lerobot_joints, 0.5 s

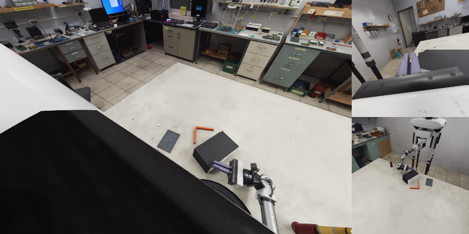R joints 103 52 -114 106 -36 91 -98, 503 -1 123, -25 96 12, 97 25 0, 6. Torso joints 683. Base. Head 35 50. Camera 233 44 710, 53 37 -77, 57 -82 0
{"j1.pos": 103.0, "j2.pos": 52.3, "j3.pos": -113.9, "j4.pos": 105.5, "j5.pos": -36.0, "j6.pos": 91.4, "j7.pos": -98.2, "grip.pos": 5, "t1.pos": 683.1, "forward.pos": 0.0, "left.pos": 0.0, "turn_left.pos": 0.0, "pan.pos": 35.0, "tilt.pos": 49.9}

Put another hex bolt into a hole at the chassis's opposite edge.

{"j1.pos": 102.6, "j2.pos": 51.9, "j3.pos": -114.0, "j4.pos": 104.6, "j5.pos": -36.4, "j6.pos": 91.6, "j7.pos": -98.8, "grip.pos": 0, "t1.pos": 683.0, "forward.pos": 0.0, "left.pos": 0.0, "turn_left.pos": 0.0, "pan.pos": 34.9, "tilt.pos": 50.0}
